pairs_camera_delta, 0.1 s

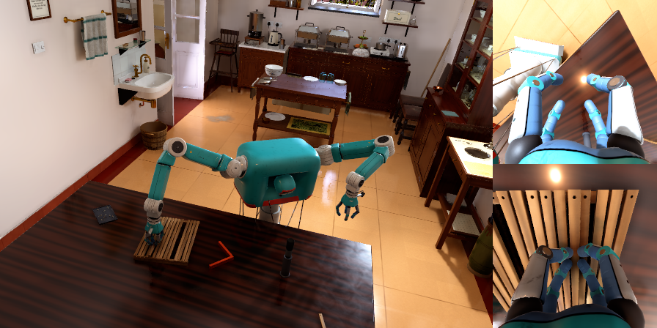R -448 385 1822, -9 89 45, -64 -39 66, 14, tips 0 -13 121, 14 0 122, 0 15 122, -15 0 122. L 519 266 1942, -8 87 48, 97 18 -17, 50, tips 0 32 124, 32 0 123, 0 -32 123, -32 0 123. Base. Camera 2069, 8 -87 -49

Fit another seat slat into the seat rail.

R: position x=+0 y=+0 z=+2 grip=-14 thumb thumb_x=+0 thumb_y=+14 thumb_z=-8 index index_x=-22 index_y=+0 index_z=-14 middle middle_x=+0 middle_y=-22 middle_z=-13 ring ring_x=+23 ring_y=+0 ring_z=-14 | L: position x=+0 y=+0 z=+0 grip=+1 thumb thumb_x=+0 thumb_y=+0 thumb_z=+0 index index_x=+0 index_y=+0 index_z=+0 middle middle_x=+0 middle_y=+0 middle_z=+0 ring ring_x=+0 ring_y=+0 ring_z=+0
